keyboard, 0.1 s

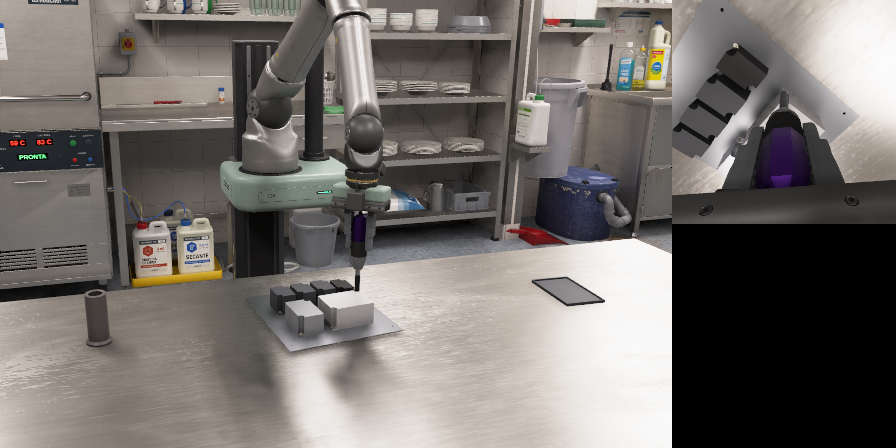R 54 441 1336, -2 100 -5, 94 0 -35, 31. Base. Camera 595, 0 29 96, 100 -2 0

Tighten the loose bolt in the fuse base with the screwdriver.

> r3 w1 x31
